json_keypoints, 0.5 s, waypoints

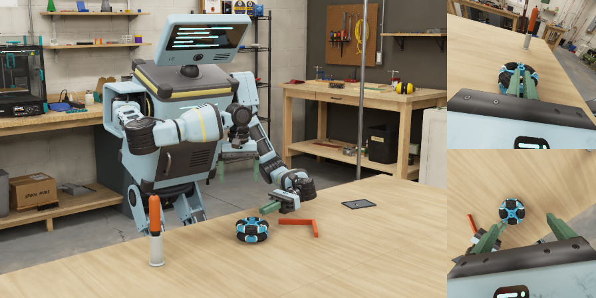R 483 -73 224, 0 0 -100, -50 -86 0, 100. L 477 41 88, 3 -99 -17, -100 -3 0, 8. Base. Camera 1824 -1125 707, -78 58 -22, 60 80 -1
{"right": {"points": [482.7, -72.8, 343.8, 512.8, -21.2, 223.8, 452.5, -124.6, 223.8]}, "left": {"points": [473.8, 159.3, 107.5, 463.0, 40.6, 87.6, 491.3, 41.5, 87.5]}, "base": [0.0, 0.0, 0.000]}

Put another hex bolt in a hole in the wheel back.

{"left": {"points": [473.9, 159.5, 99.4, 467.1, 40.9, 79.4, 487.5, 41.5, 79.4]}, "base": [0.0, -0.1, 0.000]}
